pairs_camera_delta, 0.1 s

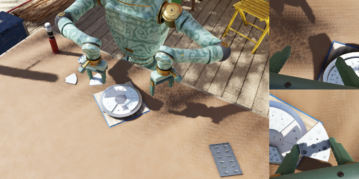R -187 -53 1190, 0 66 75, -93 -28 24, 64. L 130 -4 1148, 0 66 75, -87 37 -33, 96. Base. Camera 976, 0 -66 -75

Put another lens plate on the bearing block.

R: position x=+38 y=+30 z=+1 rotation rx=-0.5 ry=+2.3 rz=+2.6 grip=-6 | L: position x=+0 y=+0 z=+0 rotation rx=+0.0 ry=+0.0 rz=+0.0
